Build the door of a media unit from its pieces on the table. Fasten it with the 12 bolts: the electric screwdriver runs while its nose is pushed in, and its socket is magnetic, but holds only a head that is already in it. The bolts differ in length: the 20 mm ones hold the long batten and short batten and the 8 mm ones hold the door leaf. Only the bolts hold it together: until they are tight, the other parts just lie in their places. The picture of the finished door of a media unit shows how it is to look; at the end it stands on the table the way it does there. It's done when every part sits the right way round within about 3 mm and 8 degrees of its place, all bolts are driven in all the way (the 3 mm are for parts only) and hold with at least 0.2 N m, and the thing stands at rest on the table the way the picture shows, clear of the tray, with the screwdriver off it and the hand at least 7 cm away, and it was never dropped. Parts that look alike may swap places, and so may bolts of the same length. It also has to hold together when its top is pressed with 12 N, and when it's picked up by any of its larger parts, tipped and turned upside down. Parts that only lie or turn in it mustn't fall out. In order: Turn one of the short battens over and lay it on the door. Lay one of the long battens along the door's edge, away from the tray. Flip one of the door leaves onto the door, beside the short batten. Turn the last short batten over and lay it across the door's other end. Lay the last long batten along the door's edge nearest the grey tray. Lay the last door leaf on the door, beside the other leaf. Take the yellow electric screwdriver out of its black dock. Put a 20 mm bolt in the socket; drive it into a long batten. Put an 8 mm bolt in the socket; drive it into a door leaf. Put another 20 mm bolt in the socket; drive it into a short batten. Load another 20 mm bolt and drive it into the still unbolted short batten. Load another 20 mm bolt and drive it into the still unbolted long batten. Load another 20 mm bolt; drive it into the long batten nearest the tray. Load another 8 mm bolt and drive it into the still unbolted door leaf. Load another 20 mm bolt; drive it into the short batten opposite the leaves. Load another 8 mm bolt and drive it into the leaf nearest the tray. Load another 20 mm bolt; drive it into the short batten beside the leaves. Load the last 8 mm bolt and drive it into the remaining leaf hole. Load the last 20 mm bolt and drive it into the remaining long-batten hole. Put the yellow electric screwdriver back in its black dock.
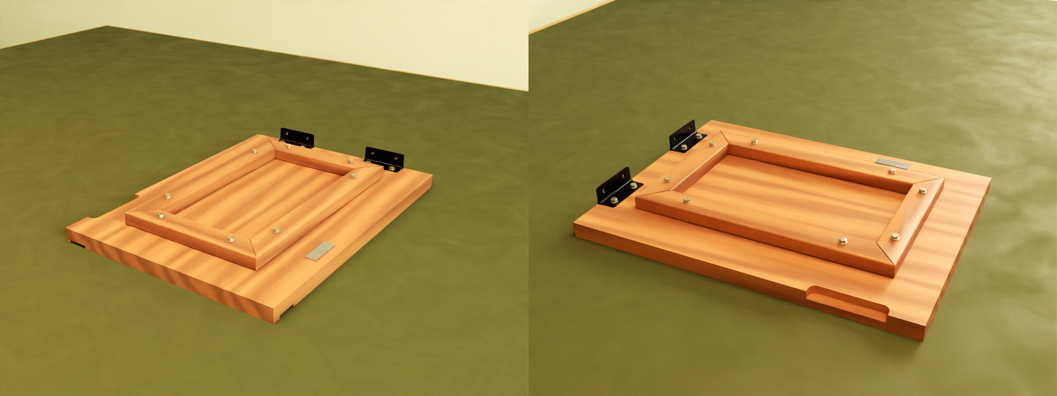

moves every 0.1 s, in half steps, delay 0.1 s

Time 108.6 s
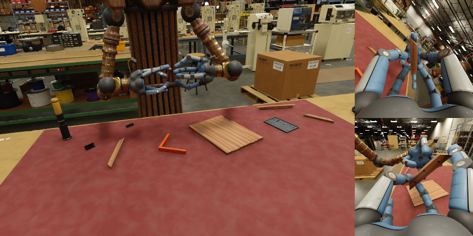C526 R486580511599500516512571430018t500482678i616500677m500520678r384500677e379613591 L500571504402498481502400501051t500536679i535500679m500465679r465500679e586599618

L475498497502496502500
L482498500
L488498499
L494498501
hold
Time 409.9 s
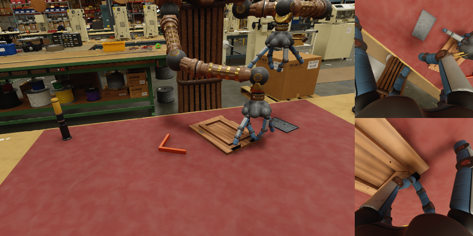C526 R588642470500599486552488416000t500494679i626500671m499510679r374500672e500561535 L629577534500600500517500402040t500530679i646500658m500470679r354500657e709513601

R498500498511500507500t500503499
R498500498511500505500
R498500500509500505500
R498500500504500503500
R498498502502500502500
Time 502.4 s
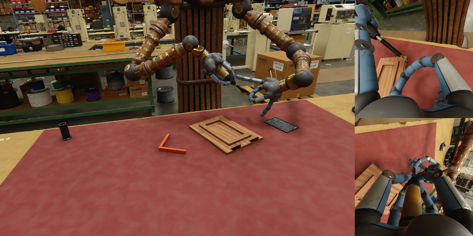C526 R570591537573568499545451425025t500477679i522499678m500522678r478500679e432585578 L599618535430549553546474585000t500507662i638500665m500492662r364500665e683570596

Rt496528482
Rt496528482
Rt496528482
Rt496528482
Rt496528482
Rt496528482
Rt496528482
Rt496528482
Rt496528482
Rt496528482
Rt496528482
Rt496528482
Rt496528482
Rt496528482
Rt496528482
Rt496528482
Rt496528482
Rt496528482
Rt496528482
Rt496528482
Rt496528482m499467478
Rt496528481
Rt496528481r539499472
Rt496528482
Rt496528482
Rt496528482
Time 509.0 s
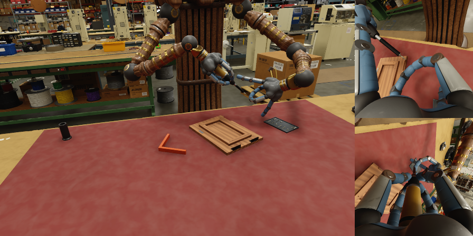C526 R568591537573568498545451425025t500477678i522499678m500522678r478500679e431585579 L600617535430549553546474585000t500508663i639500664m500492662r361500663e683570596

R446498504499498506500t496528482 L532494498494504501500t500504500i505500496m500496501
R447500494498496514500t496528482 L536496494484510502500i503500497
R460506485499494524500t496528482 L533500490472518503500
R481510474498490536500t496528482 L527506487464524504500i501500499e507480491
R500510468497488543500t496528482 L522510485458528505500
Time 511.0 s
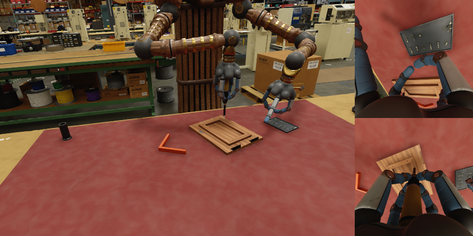C526 R562607518497600504582505443025t500477678i522500678m500522678r478500679e461544532 L626632514485598513577520440005t500512663i646500658m500488663r355500658e692555594

Rt496528482 L514522484478552485500
Rt496528482 L511524489482540488500
Rt496528482 L507522493489526491500
Rt496528482 L504518498495512495500
R498496502t496528482 L500510500498504498500
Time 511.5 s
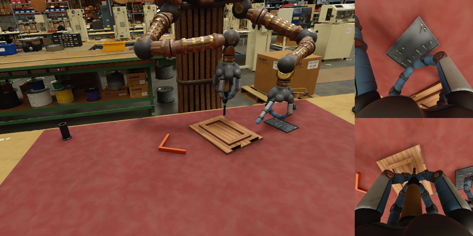C526 R562607519497600504582505443025t500477678i522500678m500522678r478500679e461544532 L630639510499600501549501413005t500512663i646500658m500488663r355500658e693551592

Rt496528482
Rt496528482
Rt496528482
Rt496528482
Rt496528482
Rt496528482
Rt496528482
Rt496528482
Rt496528482
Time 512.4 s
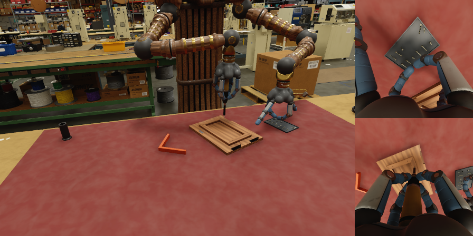C526 R562607519497600504582505443025t500477678i522500678m500522678r478500679e461544532 L630640510499600500548501413005t500512663i646500658m500488663r355500658e692551592

Rt496528482i467499477
Rt496528482
Rt496528481
Rt496528482i467498477
Rt496528482
Rt496528482
Rt496528482
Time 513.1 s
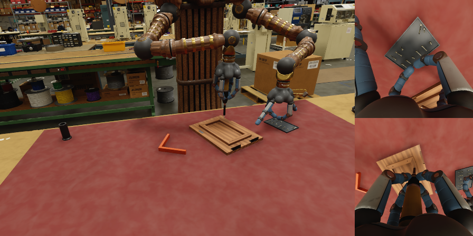C526 R562607519497600504582505443025t500477678i522500678m500522678r478500679e461544532 L630640510499600500548501413005t500512663i646500658m500488663r355500658e692551592

Rt496528482
Rt496528482
Rt496528482
Rt496528482
Rt496528482
Rt496528482
Rt496528482
Rt496528482
Rt496528482
Rt496528482
Rt496528482r540499471
Rt496528482
Rt496528482
Rt496528482
Rt496528482
Rt496528482
Rt496528482
Rt496528482
Rt496528482
Rt496528482
Rt496528482
Rt496528482
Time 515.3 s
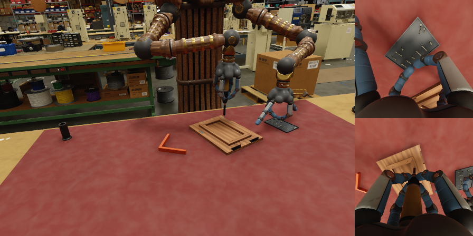C526 R562607519497600504582505443025t500477678i522500678m500522678r478500679e461544532 L630640510499600500548501413005t500512663i646500658m500488663r355500658e692551592

Rt496528482
Rt496528482
Rt496528482
Rt496528482
Rt496528482
Rt496528482
Rt496528482
Rt496528482
Rt496528482
Rt496528482
Rt496528482
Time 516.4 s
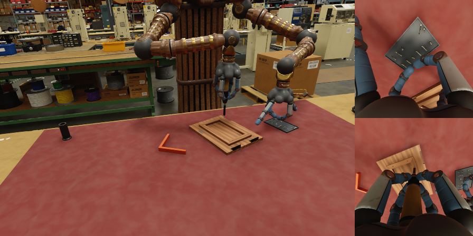C526 R562607519497600504582505443025t500477678i522500678m500522678r478500679e461544532 L630640510499600500548501413005t500512663i646500658m500488663r355500658e692551592

Rt496528482
Rt496528482
Rt496528482
Rt496528482
Rt496528482
R498498502t496528482
R498500502t496528482
R496504500t496528482
R496508500t496528482
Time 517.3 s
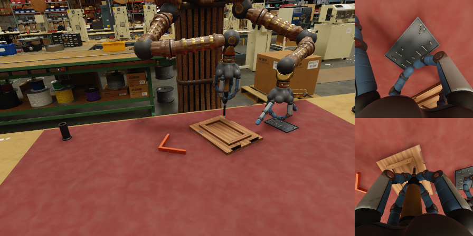C526 R561608519497600504582505443025t500477678i522500678m500522678r478500679e461544532 L630640510499600500548501413005t500512663i646500658m500488663r355500658e692551592

R496508500t496528482
R496504500t496528482
Rt496528482
Rt496528482
Rt496528482
Rt496528482
Rt496528482
Rt496528482
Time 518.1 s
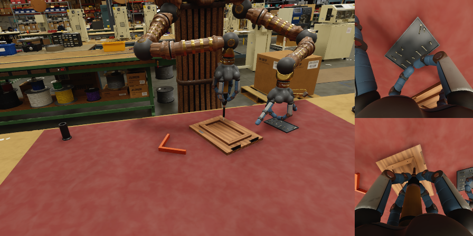C526 R561610518497600504582505443025t500477678i522500678m500522678r478500679e460545532 L630640510499600500548501413005t500512663i646500658m500488663r355500658e692551592

Rt496528482
R500498502t496528482
R500500502t496528482m499467479
R498502502t496528482
R498502502t496528482
R498504502t496528482r541499470
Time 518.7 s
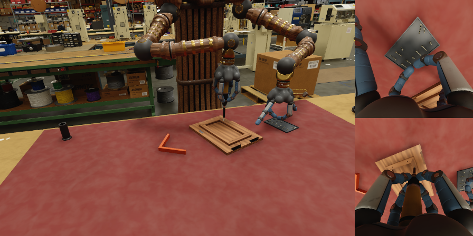C526 R561610518497600504582505443025t500477678i523500678m500522678r478500679e460545532 L630640510499600500548501413005t500512663i646500658m500488663r355500658e692551592

R498504502t496528482e500498498
Rt496528482
R498498502t496528482
Rt496528482
Rt496528482r540499471
Rt496528482
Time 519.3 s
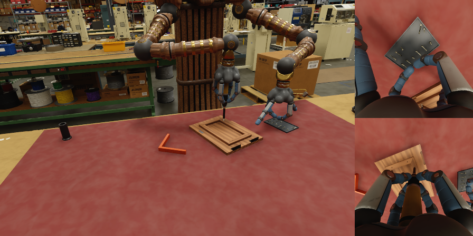C526 R561612518497600504582505443025t500477678i523500678m500522678r478500679e460545532 L630640510499600500548501413005t500512663i646500658m500488663r355500658e692551592

Rt496528482r541499470
R498498502t496528482
R498500502t496528482
R498504502t496528482r540499470
R498508502t496528482
R498508502t496528482
R498504502t496528482r540499471
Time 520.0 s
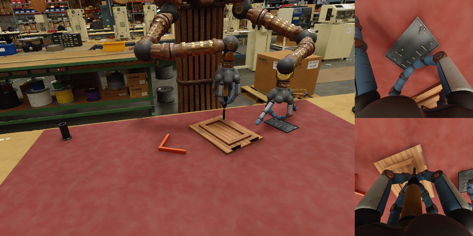C526 R561614518497600504582505443025t500478678i523500678m500522678r478500679e460546533 L630640510499600500549501413005t500512663i646500658m500488663r355500658e692551592

R498506502t496528483
R498508502t496528482r539498472
R498508502t496528482
R498510502t496527483
Rt496527483
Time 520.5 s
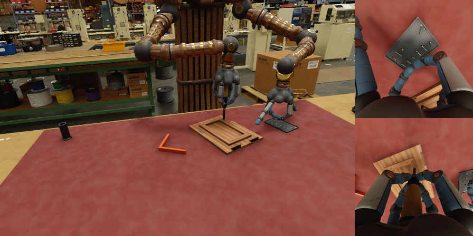C526 R561615518497600504582505443025t500478678i523500678m500522678r478500679e460547533 L630640510499600500548501413005t500512663i646500658m500488663r355500658e692551592

R498508502t496527483
R498510502t496527483
R498512500t496527483
Rt496527483
R498514502t496527483
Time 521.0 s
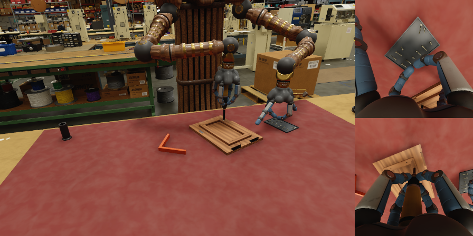C526 R561615518497600504582505443025t500477678i523500678m500522678r479500679e460547533 L630640510499600500548501413005t500512663i646500658m500488663r355500658e692551592

Rt496527483
R498514502i464500475m500464474r539500472
R498516502
R496516502
R496518502
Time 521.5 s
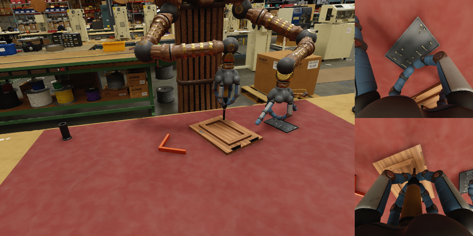C526 R561615518497600504582505443025t500478678i522500678m500522678r479500679e461547533 L630640510499600500548501413005t500512663i646500658m500488663r355500658e692551592

R498520502
R498520502
R498522502
hold
hold
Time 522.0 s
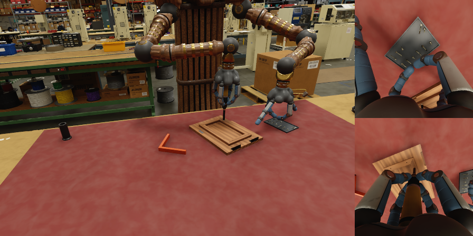C526 R561615518497600504582505443025t500477678i523500678m501522678r479500679e461548533 L630640510499600500548501413005t500512663i646500658m500488663r355500658e692551592

hold
R498522502
hold
hold
hold
